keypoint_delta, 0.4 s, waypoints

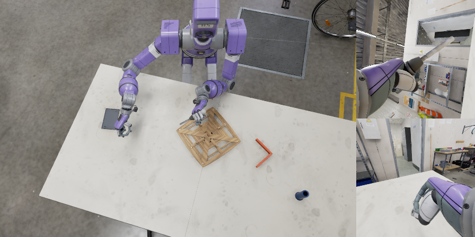R -353 1540 568, 28 82 -50, -83 -6 -56, 0, tips 18 40 105, 19 53 107, 7 45 62, -10 43 55. L 85 1428 582, 34 26 -90, 62 66 42, 0, tips 35 -64 102, 20 -39 67, 5 -38 66, -10 -35 60. Base. Camera 1689, -3 92 40, 100 3 0

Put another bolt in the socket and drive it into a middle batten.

R558522501560480535572481523t500503498i501497498r500500500 L500499500500501501500501501t499500500i501492491m500492494r500493493 B500500500
